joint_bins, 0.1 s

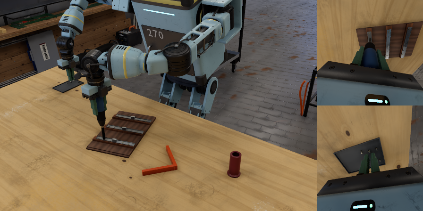R joints 39 98 -69 106 -97 42 107, 243 -571 34, 0 0 -100, -100 8 0, 7. L joints 95 8 -86 71 78 -88 -27, 529 4 162, 0 0 -100, -100 0 0, 35. Torso joints 472. Base. Camera 1262 930 836, -66 -56 -50, -63 78 -3

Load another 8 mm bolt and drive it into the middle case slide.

128 128 128 128 128 128 128 20 128 128 128 128 128 128 128 1 128 128 128 128
